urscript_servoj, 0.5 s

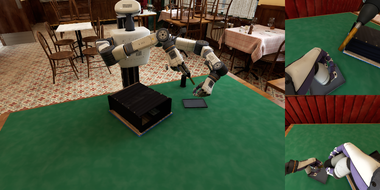R joints 95 0 -72 72 64 -80 101, 612 175 1036, -3 58 -81, 94 -25 -22, 26, tips 15 23 124, 24 63 126, 6 65 125, -10 43 56, -22 42 51. L joints 78 55 -83 70 131 -65 -8, 597 260 847, -42 -57 -71, -87 47 15, 0, tips 18 -39 106, 20 -51 108, 7 -45 64, -10 -42 57, -21 -41 52. Torso joints 565. Base. Camera 1362 -283 1441, -81 22 -55, 29 96 -4
servoj([1.6657, 0.0041, -1.2488, 1.2642, 1.1130, -1.3888, 1.7556]) # right
rq_move(186) # right
set_thumb([0.015, 0.023, 0.124]) # right
set_index([0.024, 0.063, 0.126]) # right
set_middle([0.006, 0.065, 0.125]) # right
set_ring([-0.010, 0.043, 0.056]) # right
set_little([-0.022, 0.042, 0.051]) # right
servoj([1.3558, 0.9550, -1.4480, 1.2154, 2.2943, -1.1285, -0.1448]) # left
rq_move(255) # left
set_thumb([0.018, -0.039, 0.106]) # left
set_index([0.020, -0.051, 0.108]) # left
set_middle([0.007, -0.045, 0.064]) # left
set_ring([-0.010, -0.042, 0.057]) # left
set_little([-0.021, -0.041, 0.052]) # left
set_torso([0.565])
set_base([0.000, 0.000, 0.0000])

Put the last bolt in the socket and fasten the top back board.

servoj([1.6598, -0.0028, -1.2501, 1.2591, 1.1072, -1.3812, 1.7571]) # right
rq_move(225) # right
set_thumb([0.017, 0.047, 0.117]) # right
set_index([0.022, 0.052, 0.122]) # right
set_middle([0.006, 0.052, 0.120]) # right
set_ring([-0.010, 0.042, 0.056]) # right
set_little([-0.021, 0.041, 0.051]) # right
servoj([1.2477, 0.9987, -1.3721, 1.1890, 2.4994, -1.0880, -0.0148]) # left
set_thumb([0.019, -0.041, 0.104]) # left
set_index([0.020, -0.048, 0.105]) # left
